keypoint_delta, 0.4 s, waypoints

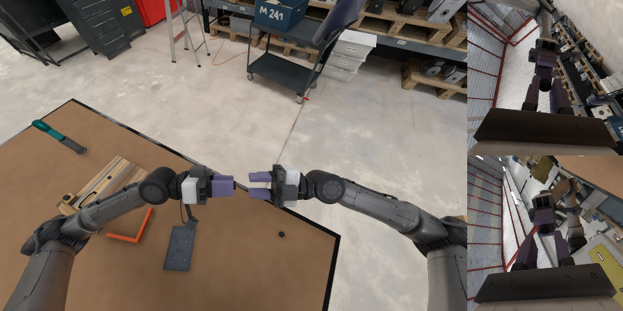R 50 378 132, -100 0 1, 0 71 -71, 32. L -12 378 131, 100 -1 -1, 1 71 70, 21. Base. Head 0 60. Camera 709, 0 87 50, 100 0 0

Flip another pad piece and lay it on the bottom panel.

R512500500500500500500500500 L499499499500497498501506506 B500500500 E500500
